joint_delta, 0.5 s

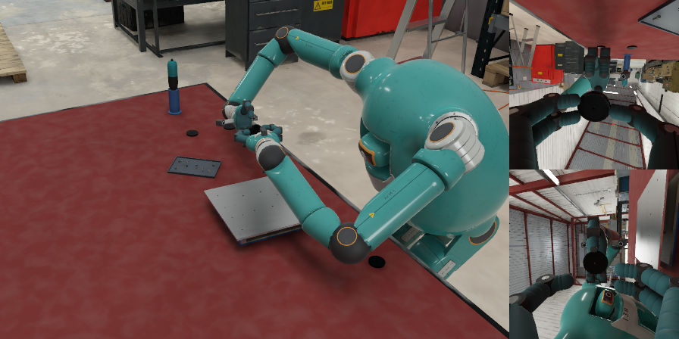R joints 77 93 -88 100 27 80 -138, 421 -237 153, 1 97 23, -1 23 -97, 47, tips 0 -33 130, 12 32 131, -12 32 131. L joints 80 31 -50 104 -83 33 54, 423 -202 159, -11 -98 -16, 99 -11 -1, 33, tips 0 26 129, 12 -24 131, -12 -23 131. Torso joints 362. Base. Camera 865 1193 913, -26 -82 -52, -96 29 2

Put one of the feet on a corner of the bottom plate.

R555639527438252477721501t500500500i500500500m500501500 L619576453557423617512485t500493498i500507497m500507497
